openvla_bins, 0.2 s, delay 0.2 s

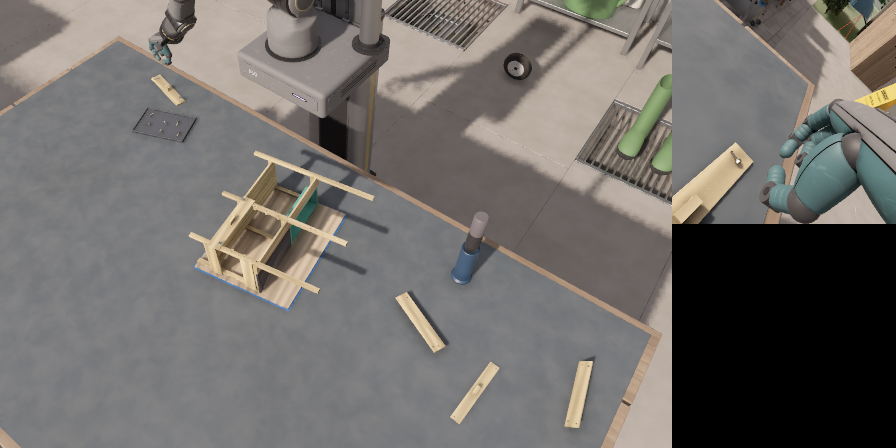R -498 -464 1678, -8 64 76, -74 -55 39, 4, tips 15 27 91, 15 51 91, 5 36 63. Base. Camera 1138, 1 -59 -81

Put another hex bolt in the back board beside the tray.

123 135 133 128 128 128 12 128 128 128 128 128 128 128 128 128 128 128 128
